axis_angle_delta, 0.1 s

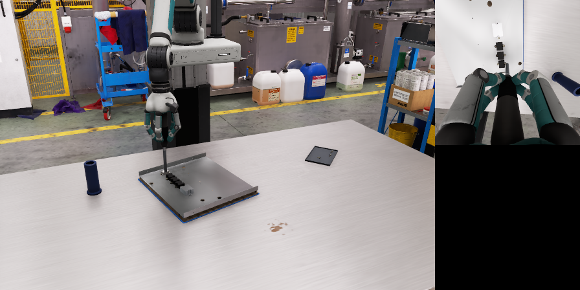R 578 -257 172, 8 -2 -100, -72 -69 -4, 22, tips 0 -21 146, 20 -2 144, 12 14 146, -8 15 145, -18 -5 146. Base. Camera 1704 -528 650, -85 35 -40, 38 93 0

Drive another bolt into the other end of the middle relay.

position: 0.0 0.0 0.1; gripper: 2.3; thumb: -0.1 3.3 -2.4; index: -4.4 -0.7 -3.1; middle: -2.4 -3.3 -3.5; ring: 2.5 -3.2 -3.6; little: 3.8 2.1 -4.2
base: 0.0 0.0 0.0
